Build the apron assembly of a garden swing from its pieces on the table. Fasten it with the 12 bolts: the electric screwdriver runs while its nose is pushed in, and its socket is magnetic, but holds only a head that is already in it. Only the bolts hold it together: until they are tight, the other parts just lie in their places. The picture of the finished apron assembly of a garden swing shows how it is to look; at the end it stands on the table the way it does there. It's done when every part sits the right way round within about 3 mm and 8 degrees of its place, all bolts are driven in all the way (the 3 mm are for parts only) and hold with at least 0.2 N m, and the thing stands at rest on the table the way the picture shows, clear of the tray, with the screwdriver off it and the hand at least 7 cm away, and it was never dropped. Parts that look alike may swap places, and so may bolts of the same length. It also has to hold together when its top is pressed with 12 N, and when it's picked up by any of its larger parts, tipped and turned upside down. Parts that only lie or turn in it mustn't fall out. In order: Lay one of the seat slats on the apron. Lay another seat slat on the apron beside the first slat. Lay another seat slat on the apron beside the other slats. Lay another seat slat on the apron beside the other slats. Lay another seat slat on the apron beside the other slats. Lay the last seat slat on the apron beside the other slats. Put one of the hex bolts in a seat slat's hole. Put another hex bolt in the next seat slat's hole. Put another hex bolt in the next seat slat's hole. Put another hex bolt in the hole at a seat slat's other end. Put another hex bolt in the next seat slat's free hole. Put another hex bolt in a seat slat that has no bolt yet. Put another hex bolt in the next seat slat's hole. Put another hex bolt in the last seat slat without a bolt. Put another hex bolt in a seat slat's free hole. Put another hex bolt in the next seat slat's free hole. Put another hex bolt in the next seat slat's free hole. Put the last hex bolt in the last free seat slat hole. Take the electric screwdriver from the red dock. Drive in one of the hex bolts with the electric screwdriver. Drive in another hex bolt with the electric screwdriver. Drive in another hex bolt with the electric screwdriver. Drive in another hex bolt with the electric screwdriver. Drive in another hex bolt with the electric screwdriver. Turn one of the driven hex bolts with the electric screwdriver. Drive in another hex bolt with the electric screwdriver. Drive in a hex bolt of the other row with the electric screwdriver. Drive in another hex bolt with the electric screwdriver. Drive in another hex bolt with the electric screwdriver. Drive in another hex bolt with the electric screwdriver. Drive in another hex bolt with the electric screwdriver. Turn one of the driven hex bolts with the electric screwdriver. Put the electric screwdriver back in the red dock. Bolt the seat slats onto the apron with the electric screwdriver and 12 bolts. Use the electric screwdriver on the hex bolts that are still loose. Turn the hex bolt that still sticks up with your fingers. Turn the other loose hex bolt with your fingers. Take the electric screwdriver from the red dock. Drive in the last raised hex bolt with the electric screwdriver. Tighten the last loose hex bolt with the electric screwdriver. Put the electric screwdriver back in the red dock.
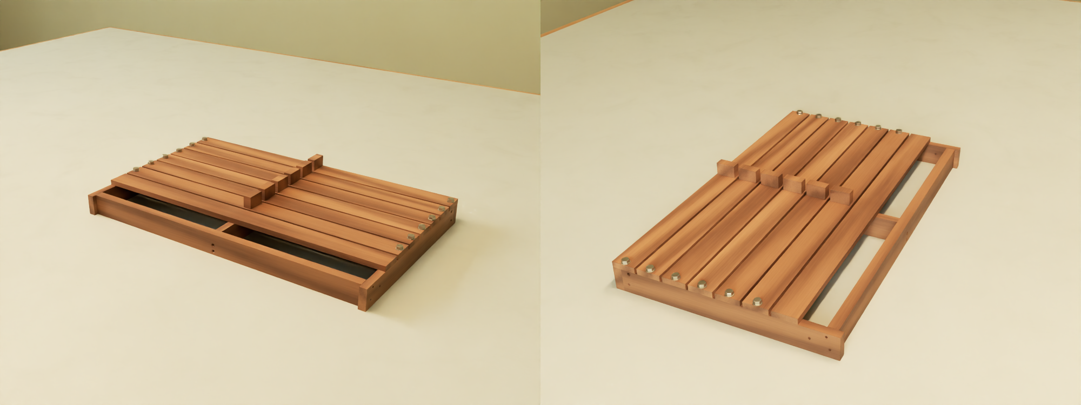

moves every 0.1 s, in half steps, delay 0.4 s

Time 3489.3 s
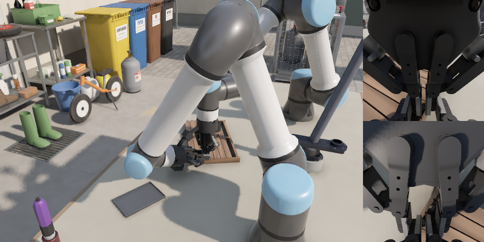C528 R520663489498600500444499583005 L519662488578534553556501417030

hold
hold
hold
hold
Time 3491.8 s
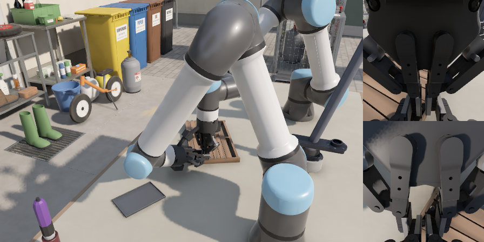C528 R520663489498600500443499582005 L519662488578534552556501417030

hold
hold
hold
hold
hold
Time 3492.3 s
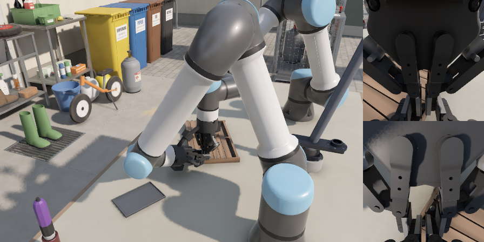C528 R520663489498600500443499582005 L519662488578534552555501417030

hold
hold
hold
hold
hold
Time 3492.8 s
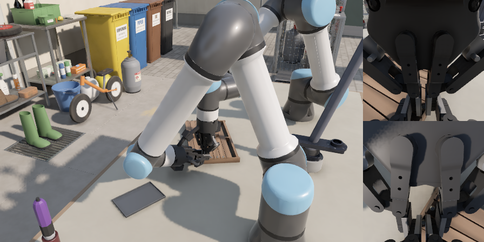C528 R520663489498600500443498582005 L519662488578534552555501417030

hold
hold
hold
hold
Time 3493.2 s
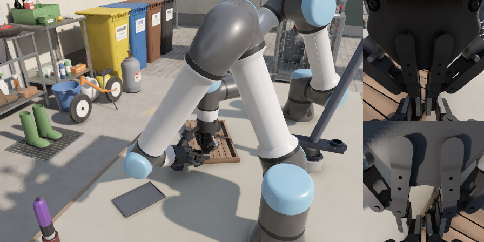C528 R520663489498600500443498582005 L519662488578534552555501417030

hold
hold
hold
hold
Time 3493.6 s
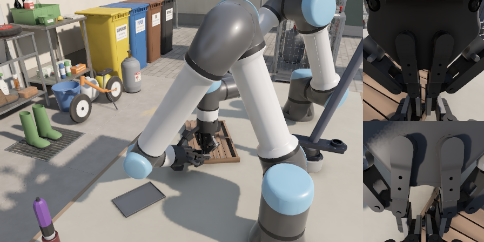C528 R520663489498600500443498582005 L519662488578534552555501417030

hold
hold
hold
hold
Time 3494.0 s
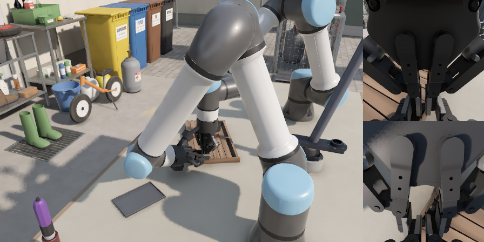C528 R520663489498600500443498582005 L519662488578534552555501417030

hold
hold
hold
hold
